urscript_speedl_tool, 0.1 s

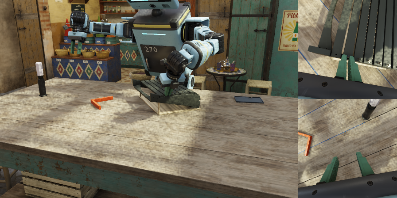R -452 243 1655, -14 97 -22, -86 0 51, 44. L 89 386 1248, -15 84 51, 94 -3 33, 6. Base. Camera 498, 0 32 95, 100 1 0

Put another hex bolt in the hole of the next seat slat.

speedl(in_tool([0.000, 0.000, 0.000, 0.00, 0.00, 0.00]), a=5) # right
rq_move(152) # right
speedl(in_tool([0.005, -0.001, -0.005, 0.00, 0.00, 0.00]), a=5) # left
rq_move(255) # left
set_base([0.000, 0.000, 0.00])
